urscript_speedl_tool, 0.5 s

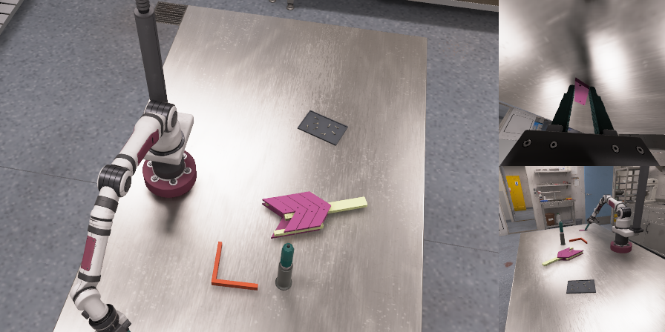R -278 1499 495, 41 85 -33, 62 0 78, 27. Camera 1514, 1 80 60, 100 -1 0

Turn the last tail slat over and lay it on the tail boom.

speedl(in_tool([-0.029, 0.051, -0.046, -0.15, 0.13, 0.22]), a=5)
rq_move(177)
